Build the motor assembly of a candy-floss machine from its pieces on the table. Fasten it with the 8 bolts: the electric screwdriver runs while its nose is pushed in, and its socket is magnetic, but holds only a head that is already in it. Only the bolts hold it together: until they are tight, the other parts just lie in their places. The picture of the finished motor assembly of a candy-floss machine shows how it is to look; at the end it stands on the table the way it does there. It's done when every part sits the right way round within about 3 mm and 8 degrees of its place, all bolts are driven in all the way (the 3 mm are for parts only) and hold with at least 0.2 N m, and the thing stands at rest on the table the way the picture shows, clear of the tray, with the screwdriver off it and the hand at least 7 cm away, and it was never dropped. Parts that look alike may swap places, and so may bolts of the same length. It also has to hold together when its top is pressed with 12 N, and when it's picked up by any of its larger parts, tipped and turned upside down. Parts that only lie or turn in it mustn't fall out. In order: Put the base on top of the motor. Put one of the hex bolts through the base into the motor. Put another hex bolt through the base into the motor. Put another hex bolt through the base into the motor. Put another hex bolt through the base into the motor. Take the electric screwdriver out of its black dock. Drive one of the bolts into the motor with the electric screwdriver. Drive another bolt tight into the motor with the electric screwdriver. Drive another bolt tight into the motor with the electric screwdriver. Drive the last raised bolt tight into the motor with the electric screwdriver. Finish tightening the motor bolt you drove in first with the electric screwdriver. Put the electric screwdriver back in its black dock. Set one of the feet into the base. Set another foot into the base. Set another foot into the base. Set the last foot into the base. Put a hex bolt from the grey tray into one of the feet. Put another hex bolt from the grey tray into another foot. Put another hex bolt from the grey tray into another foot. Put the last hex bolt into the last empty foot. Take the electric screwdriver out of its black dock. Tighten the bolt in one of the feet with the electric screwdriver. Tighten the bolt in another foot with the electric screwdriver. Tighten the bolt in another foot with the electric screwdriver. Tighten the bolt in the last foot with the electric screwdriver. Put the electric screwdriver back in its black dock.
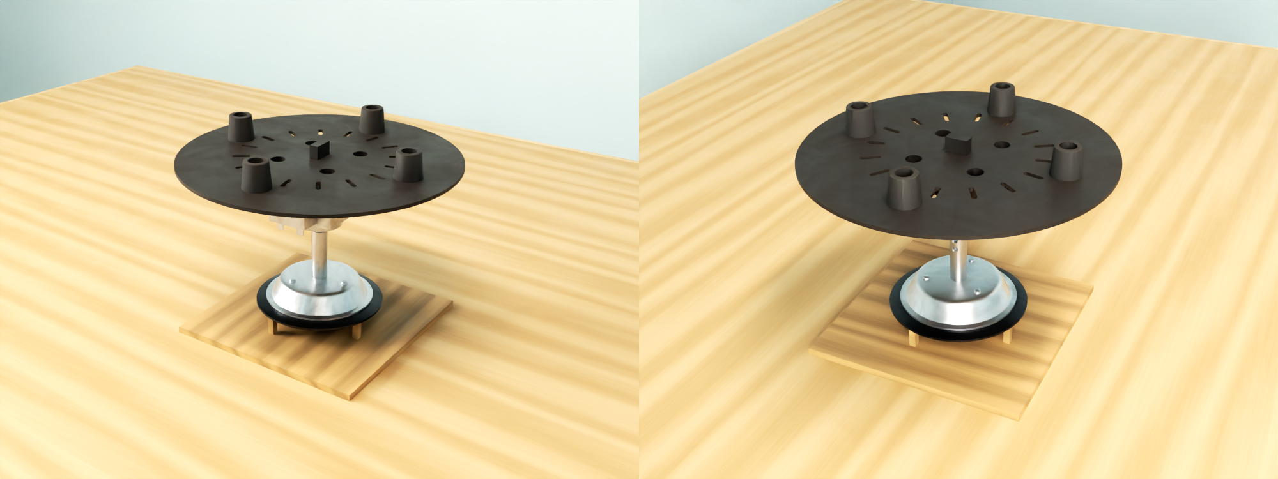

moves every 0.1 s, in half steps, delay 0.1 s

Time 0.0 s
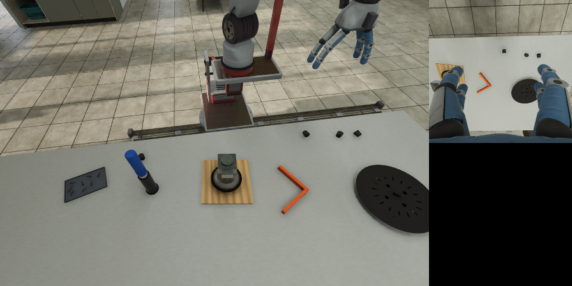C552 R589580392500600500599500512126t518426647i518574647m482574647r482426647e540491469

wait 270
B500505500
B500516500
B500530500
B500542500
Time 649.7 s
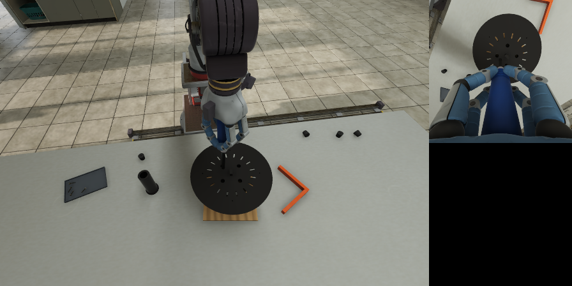C552 R500593326499600498573499432008t518489645i518513645m482506645r482495646e490512420

Ri506473485m506482490r506521488
Ri506473485m506482490r506521488
Ri506473485m506482490r506521488
Ri506473485m506482490r506521488
Ri506473485m506482490r506521488
Ri506473485m506482490r506521488
Ri506473485m506482490r506521488
Ri506473485m506482491r506521488
Ri506473485m506482491r506521488
Ri506473485m506482490r506521488
Ri506473485m506482490r506521488
Ri506473485m506482490r506521488
Ri506473485m506482490r506521488
Ri506473485m506482490r506521488
Ri506473485m506482490r506521488
Ri506473485m506482490r506521488
Ri506473485m506482490r506521488
Ri506473485m506482490r506521488
Ri506473485m506482490r506521488
Ri506473485m506482490r506521488
Ri506473485m506482490r506521488
Ri506473485m506482490r506521488
Ri506473485m506482490r506521488
Ri506473485m506482490r506521488
Ri506473485m506482490r506521488
Ri506473485m506482490r506521488
Ri506473485m506482490r506521488
Ri506473485m506482490r506521488
Ri506473485m506482490r506521488
Ri506473485m506482490r506521488
Ri506473485m506482490r506521488
Ri506473485m506482490r506521488
Ri506473484m506482490r506521488
Ri506473484m506482490r506521488
Ri506473485m506482490r506521488
Ri506473485m506482490r506521488
Ri506473484m506482490r506521488
Ri506473484m506482490r506521488
Ri506473484m506482490r506521488
Ri506473485m506482490r506521488
Ri506473485m506482490r506521488
Ri506473484m506482490r506521488
Ri506473484m506482490r506521488
Ri506473484m506482490r506521488
Ri506473484m506482490r506521488
Ri506473484m506482490r506521488
Ri506473484m506482490r506521488
Ri506473484m506482490r506521488
Ri506473484m506482490r506521488
Ri506473484m506482490r506521488
Ri506473484m506482490r506521488
Ri506473484m506482490r506521488
Ri506473484m506482490r506521488
Ri506473484m506482490r506521488
Ri506473484m506482490r506521488
Ri506473484m506482490r506521488
Ri506473484m506482490r506521488
Ri506473484m506482490r506521488
Ri506473484m506482490r506521488
Ri506473484m506482490r506521488
Ri506473484m506482490r506521488
Ri506473484m506482490r506521488
Ri506473484m506482490r506521488
Ri506473484m506482490r506521488
Ri506473484m506482490r506521488
Ri506473484m506482490r506521488
Ri506473484m506482490r506521488
Ri506473484m506482490r506521488
Ri506473484m506482490r506521488
Ri506473484m506482490r506521488
Ri506473484m506482490r506521488
Ri506473484m506482490r506521488
Ri506473484m506482490r506521488
Ri506473484m506482490r506521488
Ri506473484m506482490r506521488
Ri506473484m506482490r506521488
Ri506473484m506482490r506521488
R499498502i506473484m506482490r506521488
R499500511498500499500i506473484m506482490r506521488
R499504522i506473484m506482490r506521488
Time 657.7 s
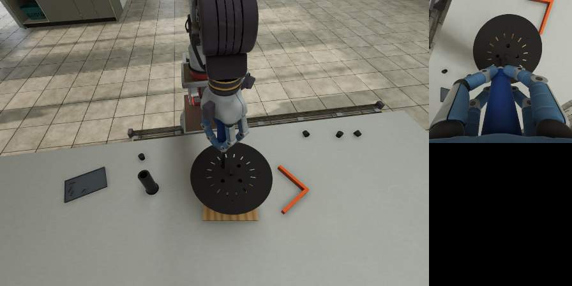C552 R500593327499600498573499432008t518489645i518513645m482506645r482495646e490511421

R499508522497500501500i506473484m506482490r506521488
R498512515i506473484m506482490r506521488
Ri506473484m506482490r506521488
R499502502i506473484m506482490r506521488
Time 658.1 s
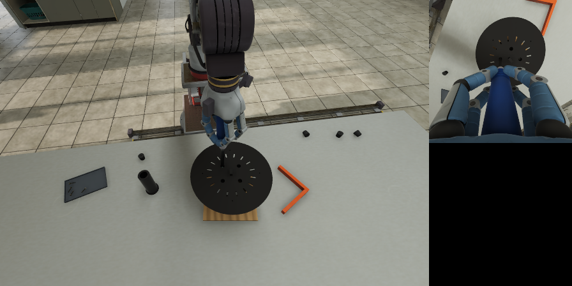C552 R500595330499600497573498432008t518489645i518513645m482506645r482495646e490509424

Ri506473484m506482490r506521488
Ri506473484m506482490r506521488
Ri506473484m506482490r506521488
Ri506473484m506482490r506521488
Ri506473484m506482490r506521488
Ri506473484m506482490r506521488
Ri506473484m506482490r506521488
Ri506473484m506482490r506521488
Ri506473484m506482490r506521488
Ri506473484m506482490r506521488
Ri506473484m506482490r506521488
Ri506473484m506481490r506521488
Ri506473484m506481490r506521488
Ri506473484m506482490r506521488
Ri506473484m506482490r506521488
Ri506473484m506482490r506521488
Ri506473485m506481490r506521489
Ri506473485m506481490r506521489
Ri506473484m506482490r506521488
Ri506473484m506482490r506521488
Ri506473484m506482490r506521488
Ri506473484m506482490r506521488
Ri506473484m506482490r506521488
Ri506473484m506482490r506521488
Ri506473484m506482490r506521488
Ri506473484m506482490r506521488
Ri506473484m506482490r506521488
Ri506473484m506482490r506521488
Ri506473484m506482490r506521488
Ri506473484m506482490r506521488
Ri506473484m506482490r506521488
Ri506473484m506482490r506521488
Ri506473484m506482490r506521488
Ri506473484m506482490r506521488
Ri506473484m506482490r506521488
Ri506473484m506482490r506521488
Ri506473484m506482490r506521488
Ri506473484m506482490r506521488
Ri506473484m506482490r506521488
Ri506473484m506482490r506521488
Ri506473484m506482490r506521488
Ri506473484m506482490r506521488
Ri506473484m506482490r506521488
Ri506473484m506482490r506521488
R498498499499500497500i506473484m506482490r506521488
R496498500i506473484m506482490r506521488
R496498500499500497500i506473484m506482490r506521488
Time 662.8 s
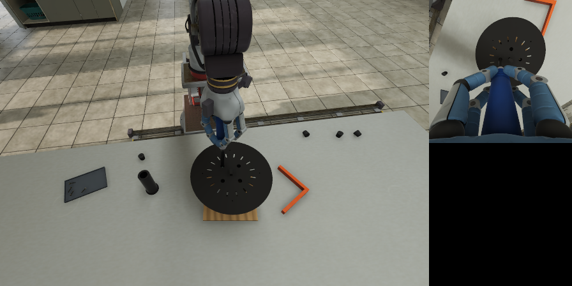C552 R499595330500600496573497432008t518489645i518513645m482506645r482495646e489509424

R498500499501500498500i506473484m506482490r506521488
R498502499i506473484m506482490r506521488
R500504500i506473484m506482490r506521488
R499504502i506473484m506482490r506521488
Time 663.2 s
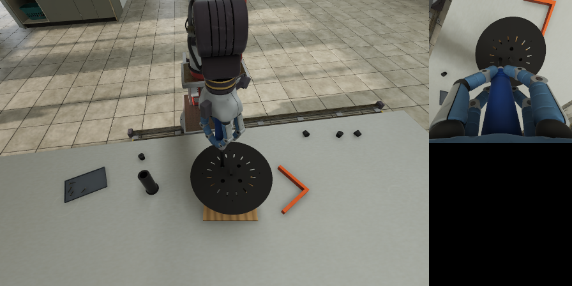C552 R499596330501600497573497432008t518489645i518513645m482506645r482495646e489509423

R500504500i506473484m506482490r506521488
R500502500i506473484m506482490r506521488
R500502500i506473484m506482490r506521488
R500498500i506473484m506482490r506521488
Ri506473484m506482490r506521488
Ri506473484m506482490r506521488
Ri506473484m506482490r506521488
Ri506473484m506482490r506521488
Ri506473484m506482490r506521488
Ri506473484m506482490r506521488
Ri506473484m506482490r506521488
Ri506473484m506482490r506521488
Ri506473484m506482490r506521488
R500502500i506473484m506482490r506521488
R500508500i506473484m506482490r506521488
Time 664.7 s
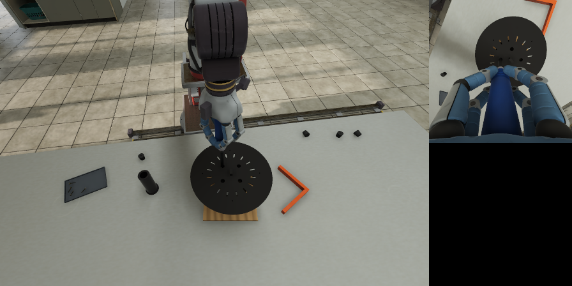C552 R499597330501600497573497432008t518489645i518512645m482506645r482495646e489509423

R500512500i506473484m506482490r506521488
Ri506473484m506482490r506521488
R500504500i506473484m506482490r506521488
R500508500i506473484m506482490r506521488
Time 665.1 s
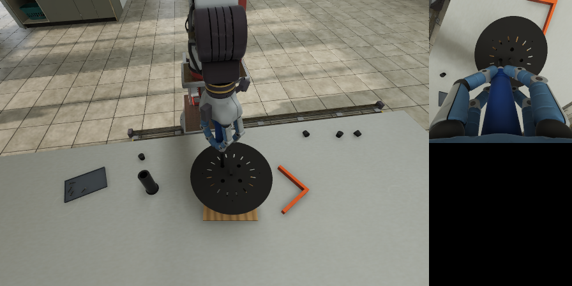C552 R499598330501600497573497432008t519489645i518512645m482506645r482495646e489509423

R500508500i506473484m506482490r506521488
Ri506473484m506482490r506521488
R500508500i506473485m506482491r506521489
R500508500i506473485m506482491r506521489
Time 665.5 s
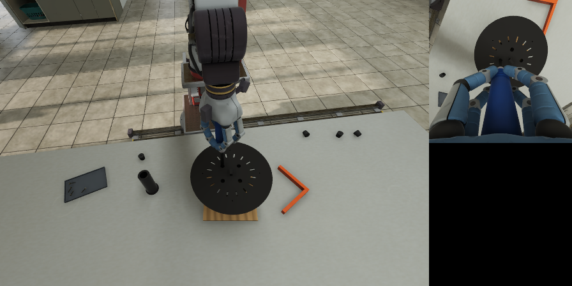C552 R499599330501600497573497432008t519489645i518512645m482506645r482495646e489509423

R500510500i506473484m506482490r506521488
Ri506473484m506482490r506521488
R500508500i506473484m506482490r506521488
R500508500i506473485m506482491r506521489
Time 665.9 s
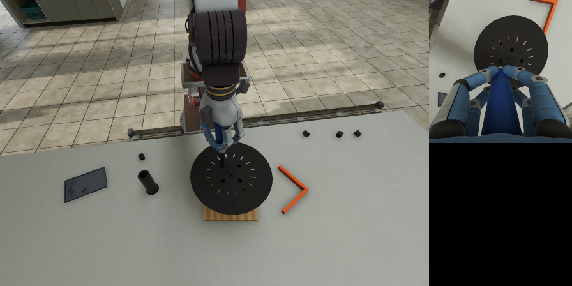C552 R499599330501600497573497432008t519489645i518512645m482506645r482495646e489510422

R500510500i506473485m506482491r506521489
Ri506473485m506482491r506521488
Ri506473484m506482490r506521488
R500510500i506473484m506482490r506521488
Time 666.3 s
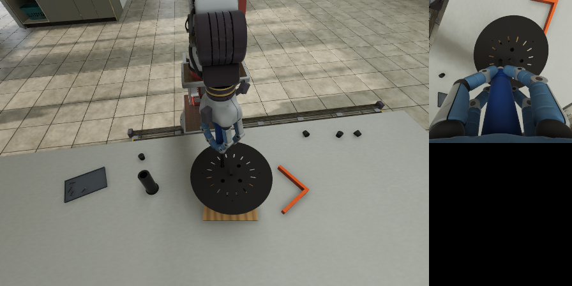C552 R499600330501600497573497432008t519489645i518512645m482506645r482495646e489510422

Ri506473484m506482490r506521488
Ri506473485m506482491r506521488
Ri506473485m506482491r506521488
R500510500i506473485m506482491r506521488
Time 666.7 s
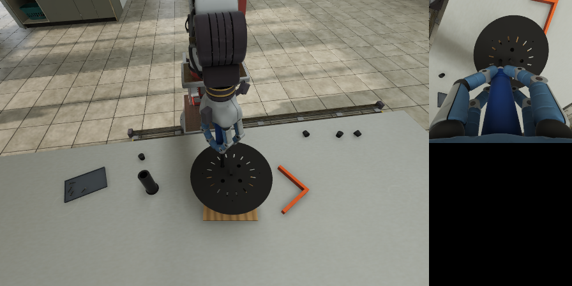C552 R499600330501600497573497432008t519489645i518512645m482506645r482495646e489510422

Ri506473485m506482490r506521488
Ri506473485m506482490r506521488
R500510500i506473485m506482490r506521488
Ri506473485m506482491r506521488
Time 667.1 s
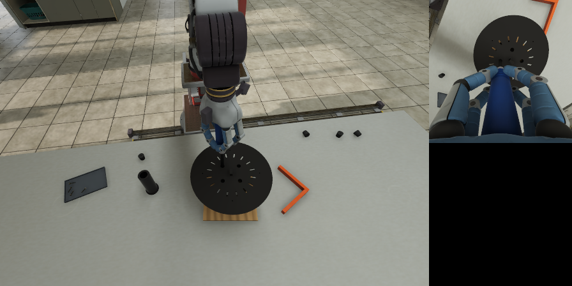C552 R499600330501600497573497432008t519489645i518512645m482506645r482495646e489510422

Ri506473485m506482491r506521488
R500510500i506473485m506482491r506521488
Ri506473485m506482490r506521488
Ri506473485m506482490r506521488
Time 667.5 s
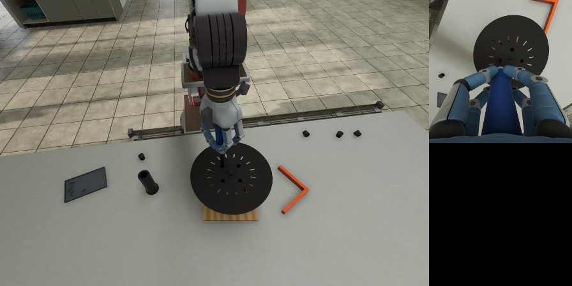C552 R499600330501600497573497432008t519489645i518512645m482506645r482495646e489510422

R500510500i506473485m506482491r506521488
Ri506473485m506482491r506521488
Ri506473485m506482491r506521488
R500510500i506473485m506482490r506521488
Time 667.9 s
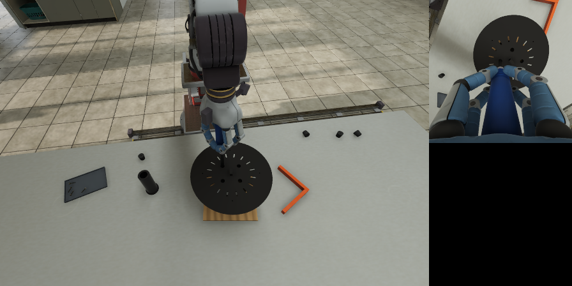C552 R499600330501600497573497432008t519489645i518512645m482506645r482495646e489510422

Ri506473485m506482490r506521488
Ri506473485m506482490r506521488
Ri506473485m506482491r506521488
Ri506473485m506482491r506521488
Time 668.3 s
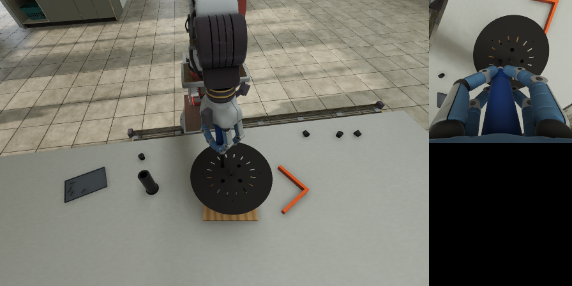C552 R499600330501600497573497432008t519489645i518512645m482506645r482495646e489510422

Ri506473485m506482490r506521488
Ri506473485m506482490r506521488
Ri506473485m506482490r506521488
Ri506473485m506482490r506521488
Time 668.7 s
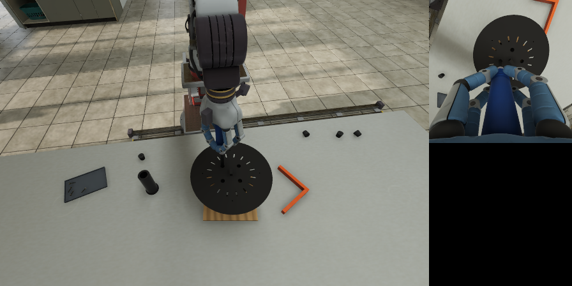C552 R499601330501600497573497432008t519489645i518512645m482506645r482495646e489510422

Ri506473485m506482490r506521488
R499510502i506473485m506482490r506521488
Ri506473485m506482490r506521488
Ri506473485m506482490r506521488
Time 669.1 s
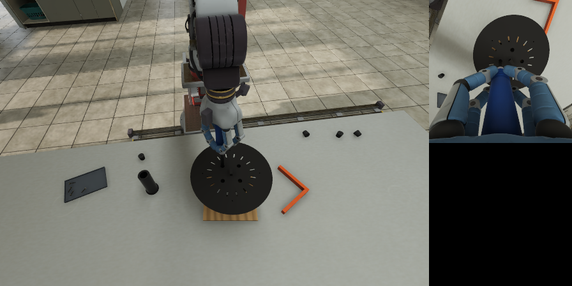C552 R499601330501600497573497432008t519489645i518512645m482506645r482495646e489510422

Ri506473485m506482490r506521488
R500510500i506473485m506482490r506521488
Ri506473485m506482490r506521488
Ri506473485m506482490r506521488
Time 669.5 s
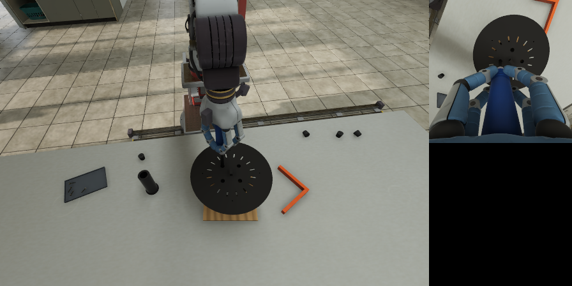C552 R499601330501600497573497432008t519489645i518512645m482506645r482495646e489510422

Ri506473485m506482490r506521488
R500510500i506473485m506482490r506521488
Ri506473485m506482490r506521488
Ri506473485m506482490r506521488
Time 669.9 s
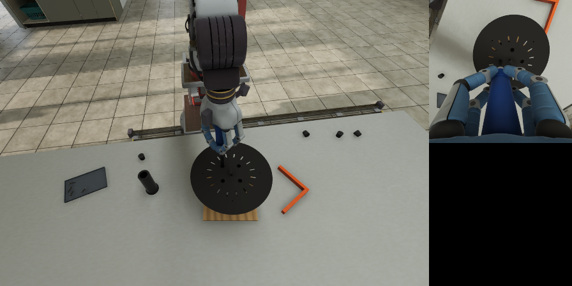C552 R499601330501600497573497432008t519489645i518512645m482506645r482495646e489510422

Ri506473485m506482491r506521488
R500510500i506473485m506482490r506521488
Ri506473485m506482490r506521488
Ri506474485m506481490r506521488
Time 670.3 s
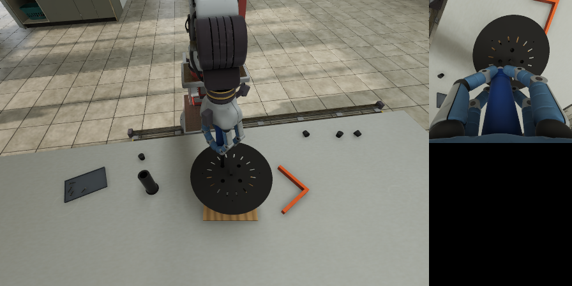C552 R499601330501600497573497432008t519489645i518512645m482506645r482495646e489510422

Ri506473485m506482490r506521488
Ri506473485m506482490r506521488
Ri506473485m506482490r506521488
Ri506473485m506482490r506521488
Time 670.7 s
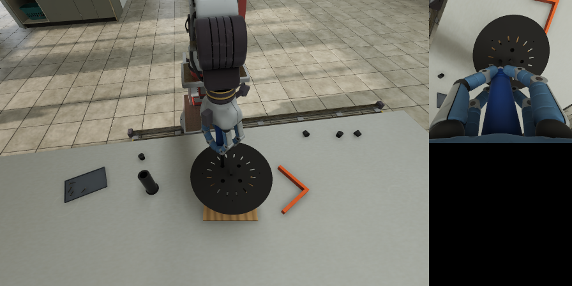C552 R499601330501600497573497432008t519489645i518512645m482506645r482495646e489510422

Ri506473485m506482490r506521488
Ri506473485m506482490r506521488
Ri506473485m506482490r506521488
Ri506473485m506482490r506521488
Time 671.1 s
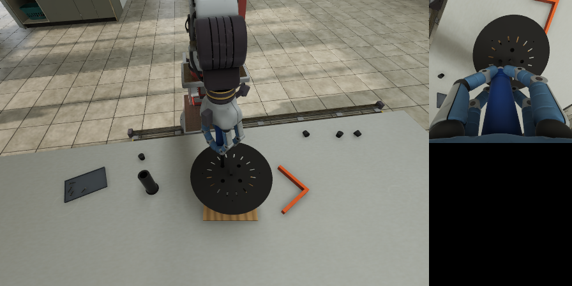C552 R499601330501600497573497432008t519489645i518512645m482506645r482495646e489510422

Ri506473485m506482490r506521488
Ri506473485m506482490r506521488
Ri506473485m506482490r506521488
Ri506473485m506482490r506521488
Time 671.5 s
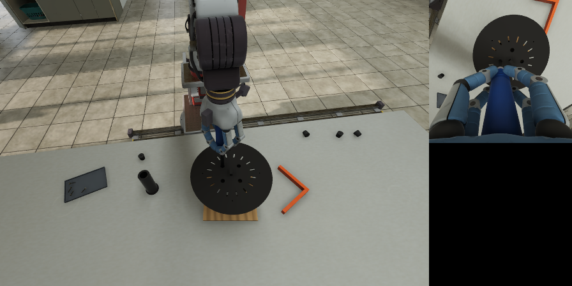C552 R499601330501600497573497432008t519489645i518512645m482506645r482495646e489510422

Ri506473485m506482490r506521488
Ri506473485m506482490r506521488
Ri506473485m506482490r506521488
Ri506474485m506482490r506521488
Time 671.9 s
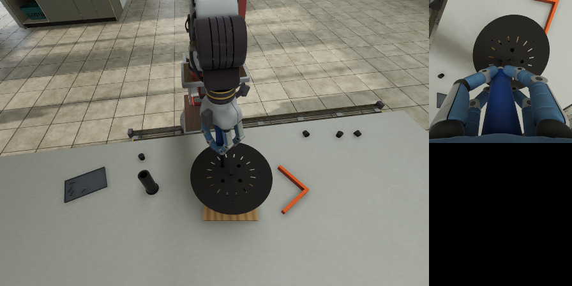C552 R499601330501600497573497432008t519489645i518512645m482506645r482495646e489510422

Ri506474485m506482490r506521488
Ri506474485m506482490r506521488
Ri506473485m506482490r506521488
Ri506474485m506482490r506521488
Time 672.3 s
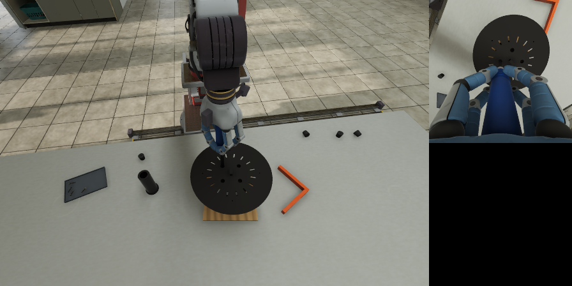C552 R499601330501600497573497432008t519489645i518512645m482506645r482495646e489510422

Ri506474485m506482490r506521488
Ri506474485m506482490r506521488
Ri506474485m506482490r506521488
Ri506474485m506482490r506521488
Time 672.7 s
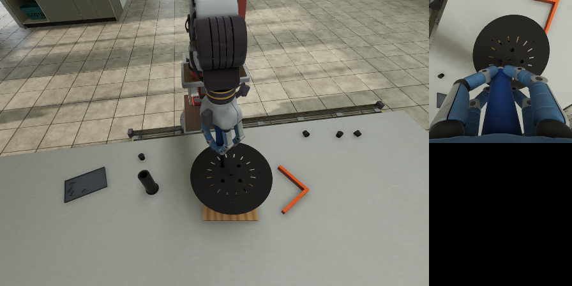C552 R499601330501600497573497432008t519489645i518512645m482506645r482495646e489510422

Ri506474485m506482490r506521488
Ri506474485m506482490r506521488
Ri506474485m506482490r506521488
Ri506474485m506482490r506521488
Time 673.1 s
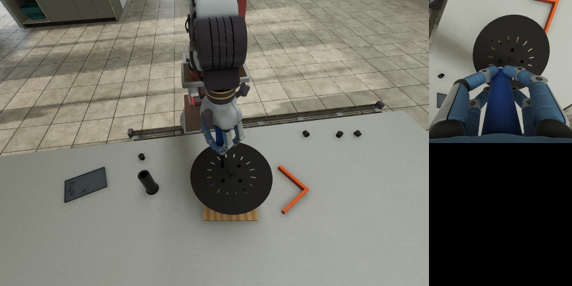C552 R499601330501600497573497432008t519489645i518512645m482506645r482495646e489510422

Ri506474485m506482490r506521488
Ri506474485m506482490r506521488
Ri506474485m506482490r506521488
Ri506474485m506482490r506521488
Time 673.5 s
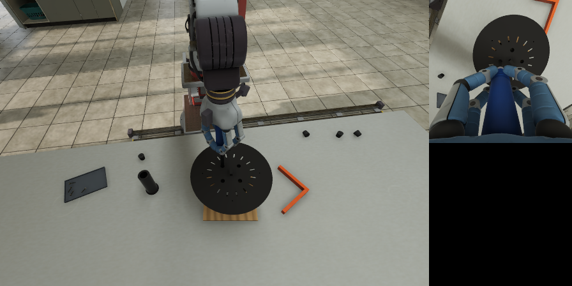C552 R499601330501600497573497432008t519489645i518512645m482506645r482495646e489510422

Ri506474485m506482490r506521488
Ri506474485m506482490r506521488
Ri506474485m506482490r506521488
Ri506474485m506482490r506521488
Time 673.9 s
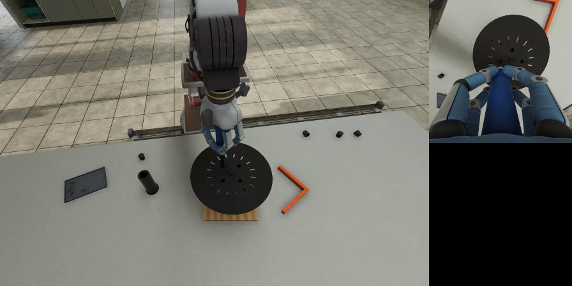C552 R499601330501600497573497432008t519489645i518512645m482506645r482495646e489510422

Ri506474485m506482490r506521488
Ri506474485m506482490r506521488
Ri506474485m506482490r506521488
Ri506474485m506482490r506521488
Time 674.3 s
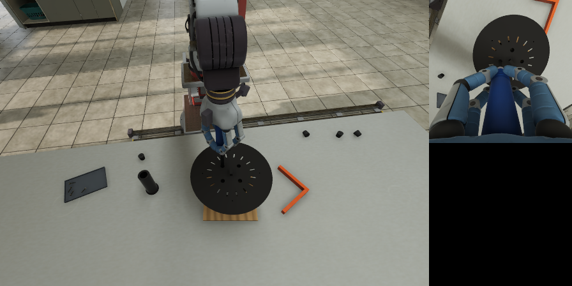C552 R499601330501600497573497432008t519489645i518512645m482506645r482495646e489510422

Ri506474485m506482490r506521488
Ri506474485m506482490r506521488
Ri506474485m506482490r506521488
Ri506474485m506482490r506521488
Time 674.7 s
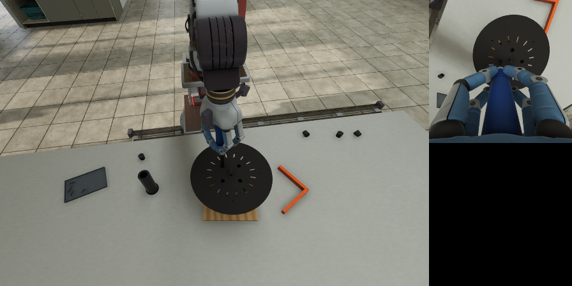C552 R499601330501600497573497432008t519489645i518512645m482506645r482495646e489510422

Ri506474485m506482490r506521488
Ri506474485m506482490r506521488
Ri506474485m506482490r506521488
Ri506474485m506482490r506521488
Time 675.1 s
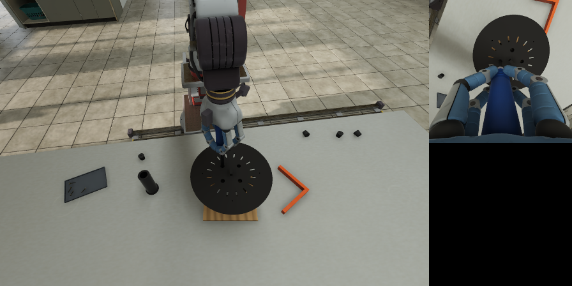C552 R499601330501600497573497432008t519489645i518512645m482506645r482495646e489510422

Ri506474485m506482490r506521488
Ri506474485m506482490r506521488
Ri506474485m506482490r506521488
Ri506474485m506482490r506521488
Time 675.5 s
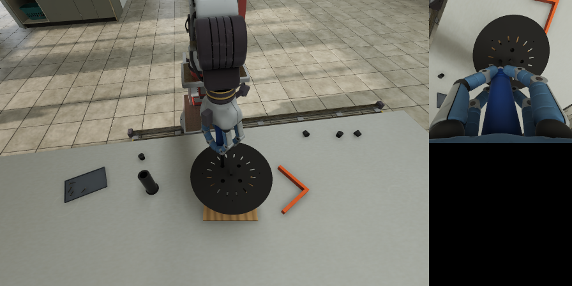C552 R499601330501600497573497432008t519489645i518512645m482506645r482495646e489510422

Ri506474486m506482491r506521488
Ri506474486m506482491r506521488
Ri506474485m506482490r506521488
Ri506474485m506482490r506521488
